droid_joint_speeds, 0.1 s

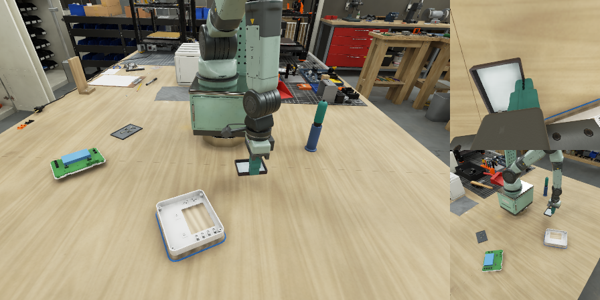R joints -19 43 3 129 -16 7 -63, 330 103 80, 0 1 -100, 98 18 0, 2. Camera 887 24 534, -82 -2 -57, -4 100 2

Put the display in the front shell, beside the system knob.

[0.51, 0.04, 0.02, -0.22, 0.30, 0.18, 0.25, 1.00]
